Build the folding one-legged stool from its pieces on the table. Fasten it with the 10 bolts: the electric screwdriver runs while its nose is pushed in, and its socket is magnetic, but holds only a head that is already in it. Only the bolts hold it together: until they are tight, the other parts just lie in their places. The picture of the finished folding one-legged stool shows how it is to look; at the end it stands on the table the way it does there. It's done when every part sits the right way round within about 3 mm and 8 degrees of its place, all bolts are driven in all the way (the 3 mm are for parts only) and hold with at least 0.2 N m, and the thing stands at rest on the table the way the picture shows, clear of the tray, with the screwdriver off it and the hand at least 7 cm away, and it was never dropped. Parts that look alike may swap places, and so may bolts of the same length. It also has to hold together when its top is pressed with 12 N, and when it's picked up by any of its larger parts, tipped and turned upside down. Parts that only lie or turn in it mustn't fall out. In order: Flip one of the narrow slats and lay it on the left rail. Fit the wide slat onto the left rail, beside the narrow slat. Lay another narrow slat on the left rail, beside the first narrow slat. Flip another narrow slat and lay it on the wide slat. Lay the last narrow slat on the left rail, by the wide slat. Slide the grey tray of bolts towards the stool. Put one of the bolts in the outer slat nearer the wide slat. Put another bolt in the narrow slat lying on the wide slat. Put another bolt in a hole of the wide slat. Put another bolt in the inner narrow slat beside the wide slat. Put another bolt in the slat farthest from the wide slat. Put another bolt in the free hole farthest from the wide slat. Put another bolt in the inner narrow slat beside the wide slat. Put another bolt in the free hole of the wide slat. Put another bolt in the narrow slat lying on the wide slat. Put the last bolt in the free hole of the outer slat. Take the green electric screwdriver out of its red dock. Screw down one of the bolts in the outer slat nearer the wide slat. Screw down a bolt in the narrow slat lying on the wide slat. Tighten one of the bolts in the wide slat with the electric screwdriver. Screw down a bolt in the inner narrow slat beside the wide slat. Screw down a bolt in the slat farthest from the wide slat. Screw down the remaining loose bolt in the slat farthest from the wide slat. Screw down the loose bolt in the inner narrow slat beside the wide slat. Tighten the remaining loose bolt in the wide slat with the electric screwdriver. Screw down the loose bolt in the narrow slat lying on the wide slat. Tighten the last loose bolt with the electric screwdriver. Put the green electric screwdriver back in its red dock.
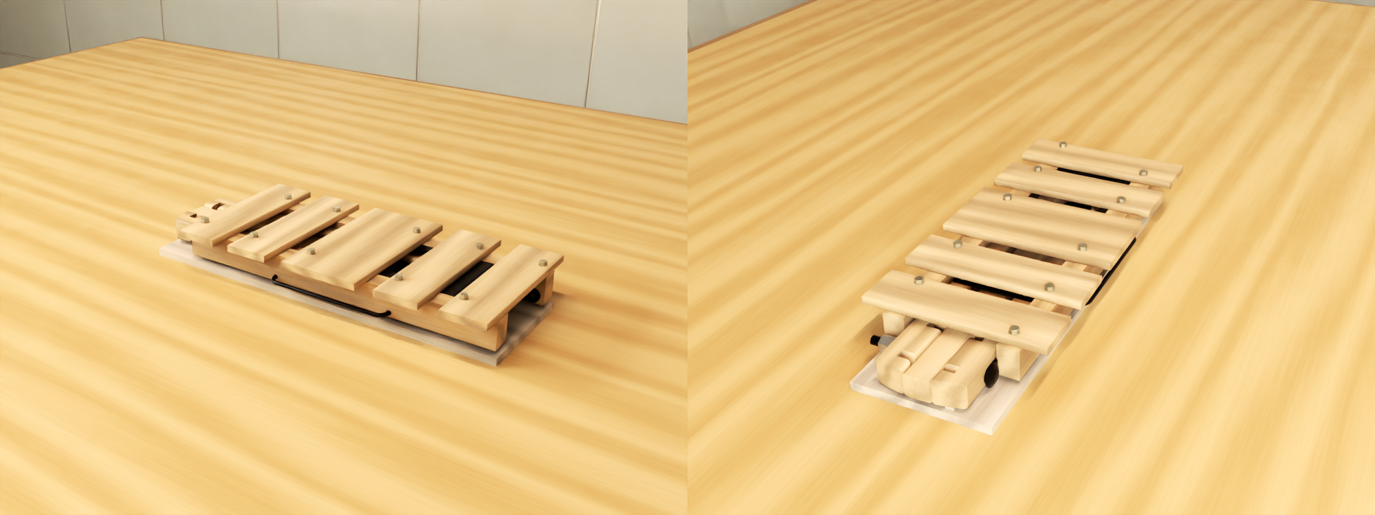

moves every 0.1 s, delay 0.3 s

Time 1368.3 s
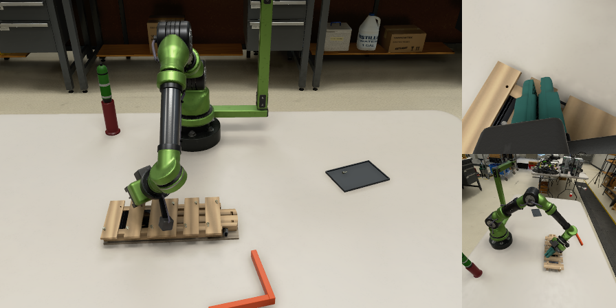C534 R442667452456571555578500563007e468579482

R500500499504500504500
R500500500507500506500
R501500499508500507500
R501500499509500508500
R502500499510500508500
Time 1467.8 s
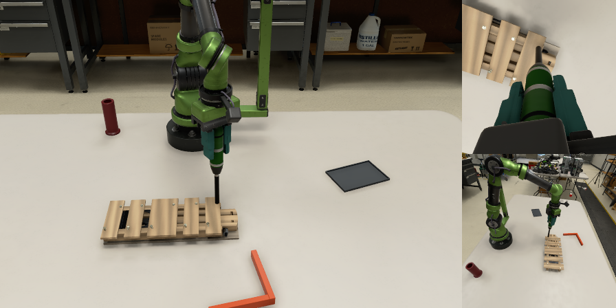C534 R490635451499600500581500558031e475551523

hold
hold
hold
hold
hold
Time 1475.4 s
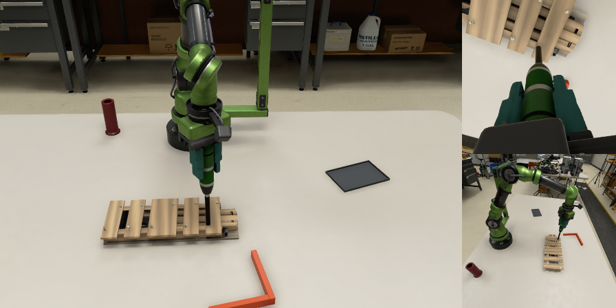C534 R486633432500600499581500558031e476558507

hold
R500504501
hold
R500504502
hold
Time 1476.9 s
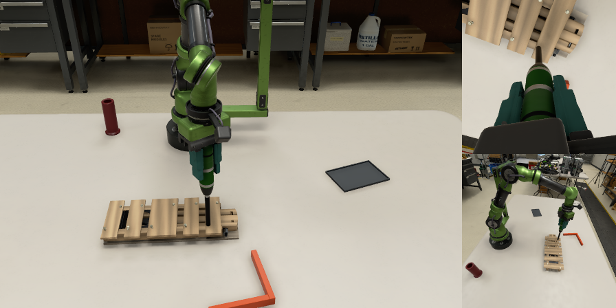C534 R486634432500600499581500558031e476558507

hold
hold
R499507501
hold
R499507501
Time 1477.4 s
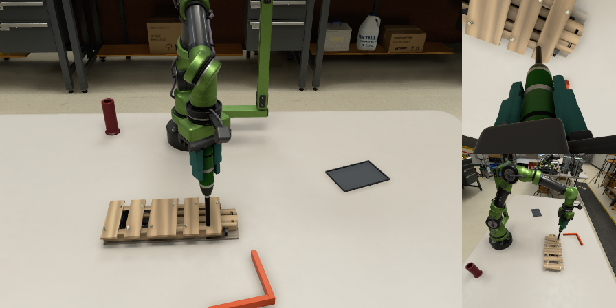C534 R486634432500600499581500558031e476558507

R499508501
hold
hold
hold
hold
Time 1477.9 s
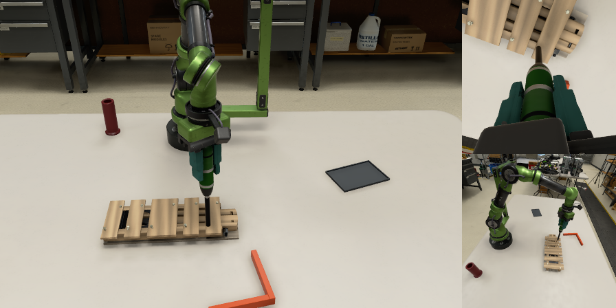C534 R485634432500600499581500558031e476558507

R500507501
hold
hold
hold
hold
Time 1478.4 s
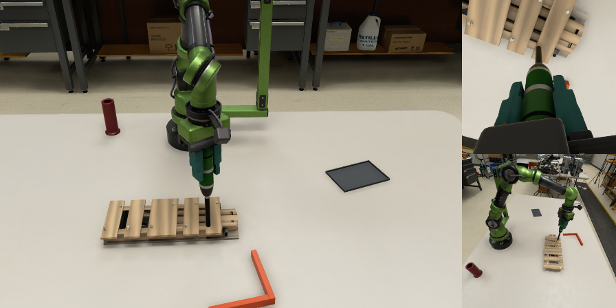C534 R486635432500600499581500558031e476558507

hold
hold
hold
hold
hold
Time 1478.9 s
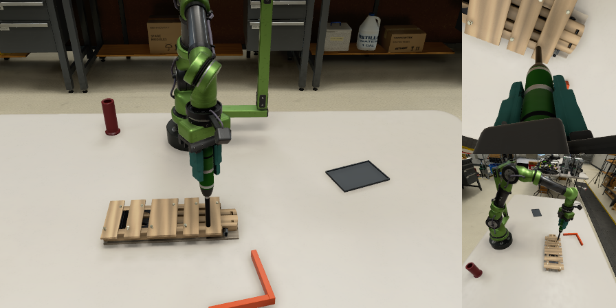C534 R486635432500600499581500558031e476558507

hold
hold
hold
hold
hold
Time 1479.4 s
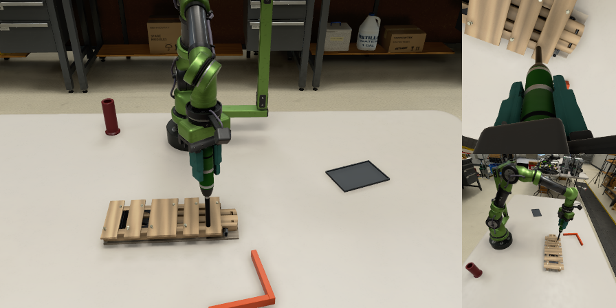C534 R486635432500600499581500558031e476558507

hold
hold
hold
hold
hold
hold
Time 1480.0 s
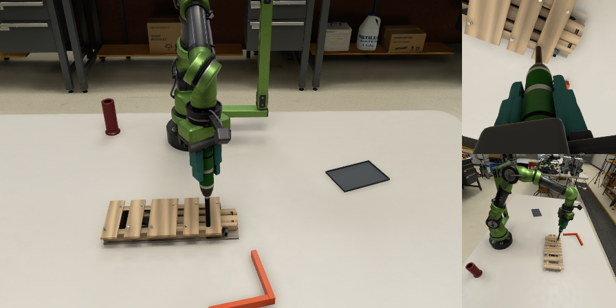C534 R486635432500600499581500558031e476558507

hold
hold
hold
hold
hold
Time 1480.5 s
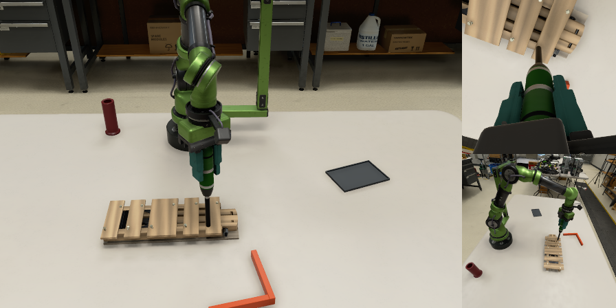C534 R486635432500600499581500558031e476558507

hold
hold
hold
hold
hold
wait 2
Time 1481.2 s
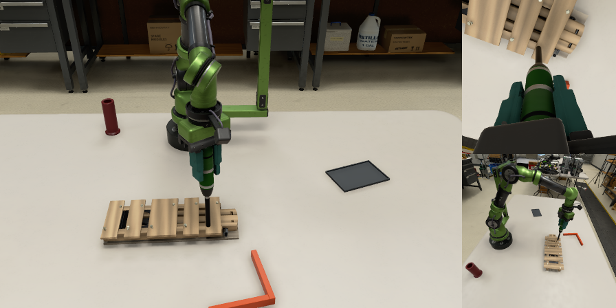C534 R486635432500600499581500558031e476558507

hold
hold
hold
hold
R499504501
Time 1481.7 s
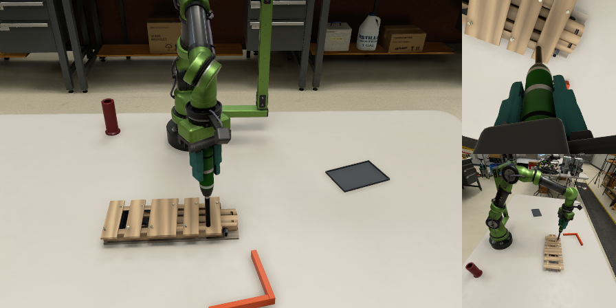C534 R486635432500600499581500558031e476558507

R500500500
R500496499501499500500
R500496499501496500500
R500494500500496500500
R500489501
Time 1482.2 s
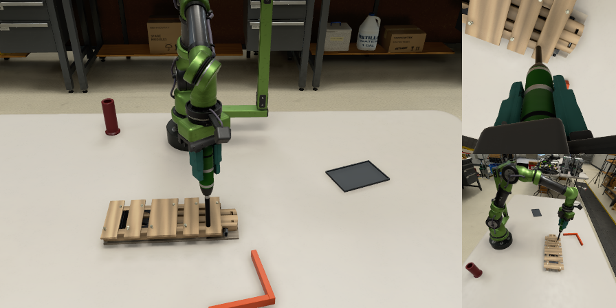C534 R486634431500600500581500558031e476558507

R495488501
R486493501500501500500
R481497500500503500500
R482499500500503500500
R487499500500502500500
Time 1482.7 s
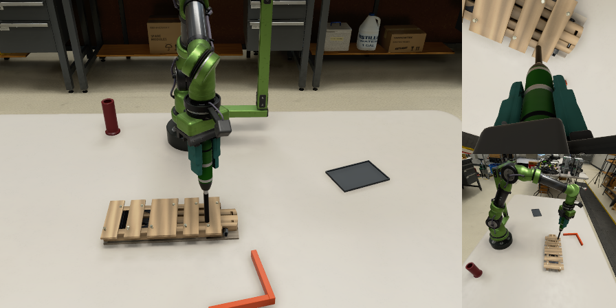C534 R484630432500600500579500561031e476558507

R493499500
hold
hold
hold
hold
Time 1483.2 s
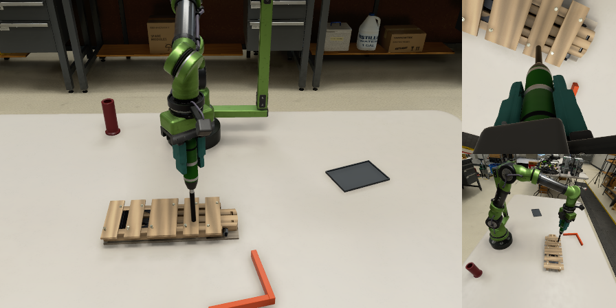C534 R477630432500600500581500558031e474557508

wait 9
R499499500
R493499498
R487500496
R488501496
R493503498
R496503499
R498502499
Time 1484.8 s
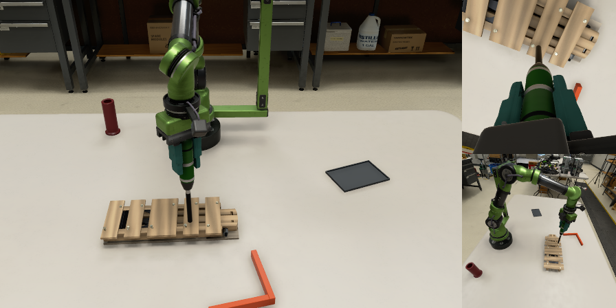C534 R475630431500600500581500559031e473557507

R499501499
R500502500
R500502501
R500503501
R500504501
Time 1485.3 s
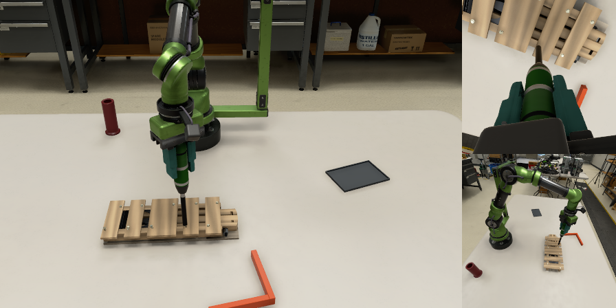C534 R472632430500600500581500559031e472558506

R500505501
hold
hold
R499501500
R499500500
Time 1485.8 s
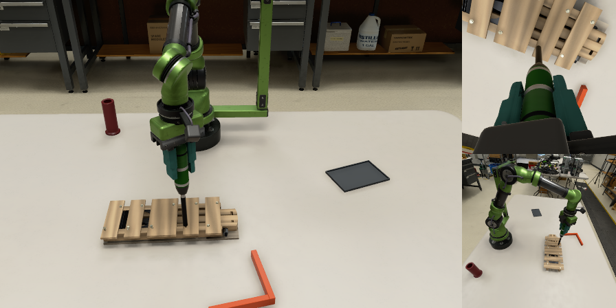C534 R473633430500600499581500558031e472558507

R499499500
R499499500
R500498500
R500498499
R500499499
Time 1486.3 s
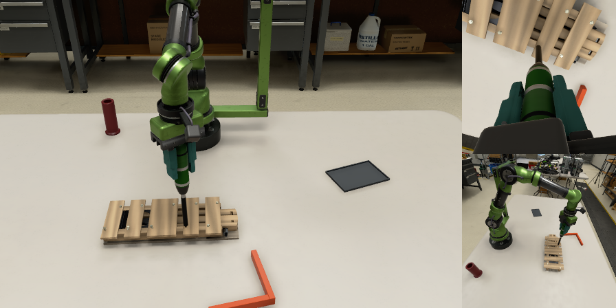C534 R473632431501600500581499559031e472558506

R499501500500500501500
R499501500
hold
hold
hold
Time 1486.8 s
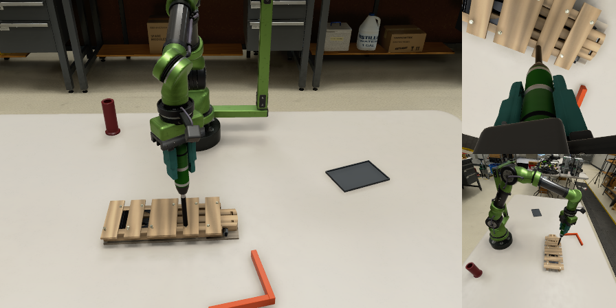C534 R473632430500600500581500558031e473558506

hold
hold
R500501500
R500503501
R500505502
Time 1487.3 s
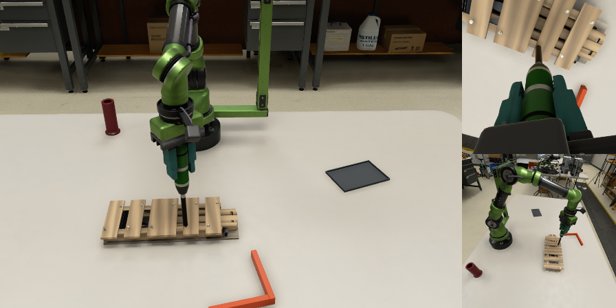C534 R473632430500600500581500558031e472558506

R500505502
hold
R500504501
hold
R500504501
R500504501
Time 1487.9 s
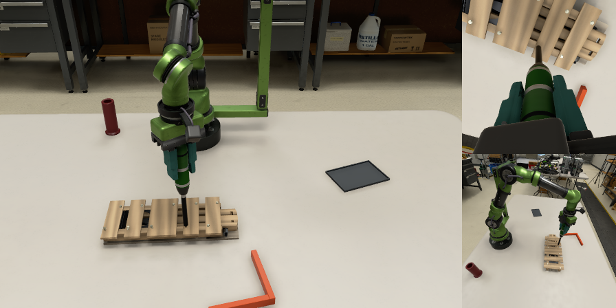C534 R473633431500600499581500559031e473558507

hold
R500504501
R500505501
hold
hold
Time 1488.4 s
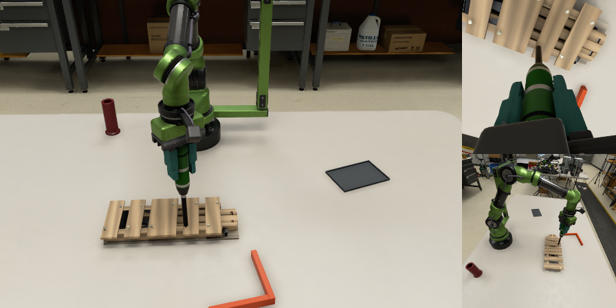C534 R473633431500600499581500559031e473558507

hold
hold
hold
hold
R500505501
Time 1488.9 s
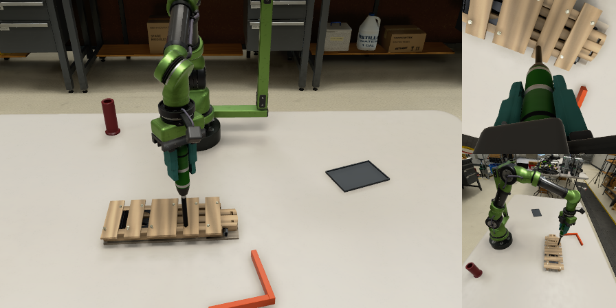C534 R473634431500600499581500559031e473558507

R500508501
R500508501
hold
hold
R500507501
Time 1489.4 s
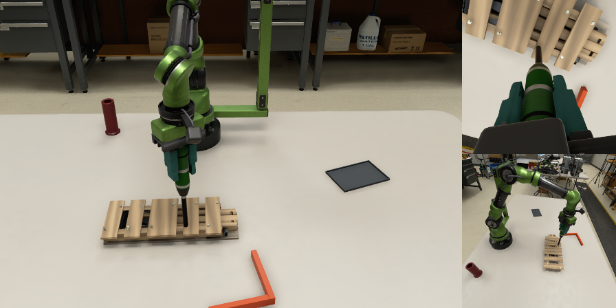C534 R473634431500600499581500559031e473558507

hold
R500508501
hold
hold
hold
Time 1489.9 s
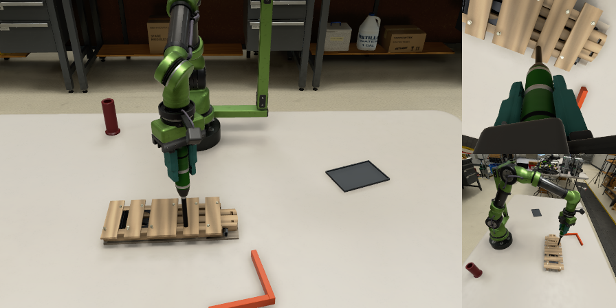C534 R473634431500600499581500559031e473558507

hold
R500508501
hold
hold
hold
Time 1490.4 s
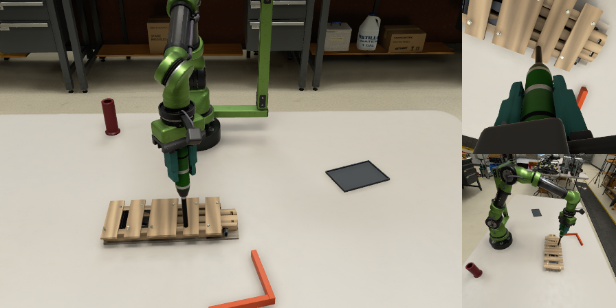C534 R473634431500600499581500559031e473558507

hold
hold
hold
hold
hold
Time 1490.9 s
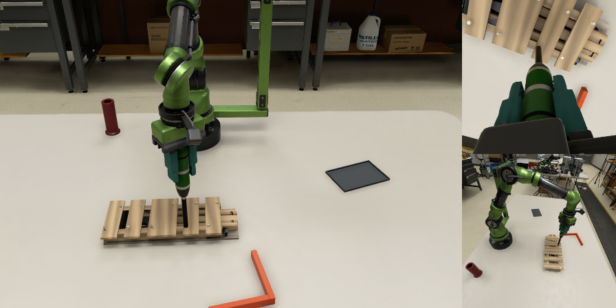C534 R473635431500600499581500559031e473558506

hold
hold
hold
hold
hold
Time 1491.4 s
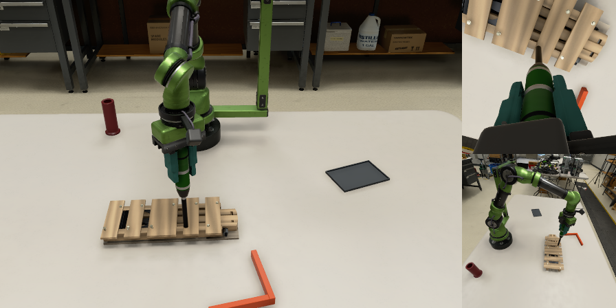C534 R473635431500600499581500559031e473558506

hold
R500505500
R500501499
R500497498
R499496498500497500500
